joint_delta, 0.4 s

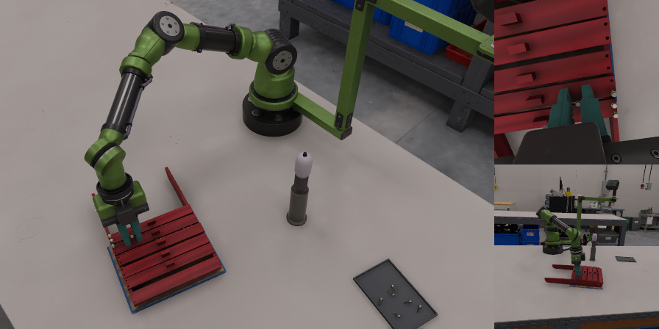R joints 19 62 57 71 -68 79 -63, 534 124 57, 3 14 -99, 97 -25 -1, 14. Camera 744 731 910, -45 -51 -73, -75 67 0

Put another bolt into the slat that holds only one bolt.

R502501505499494505500486
